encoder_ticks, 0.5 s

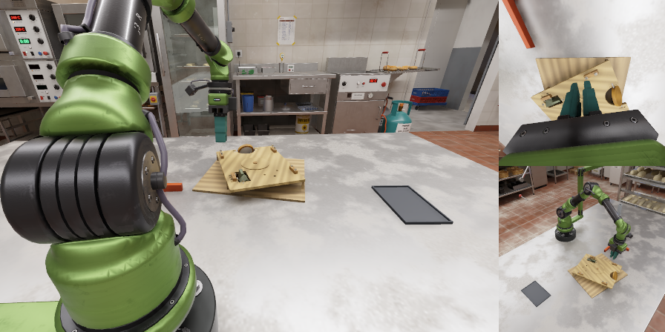R joints -7 42 -23 77 -9 85 53, 475 -59 103, -13 3 -99, 99 -9 -14, 11. Camera -174 -122 314, 90 -2 -43, -3 -100 -1
1966,2523,1785,2929,1949,3020,2646,11

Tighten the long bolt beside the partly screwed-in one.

2023,2507,1883,2932,1882,3013,2287,11
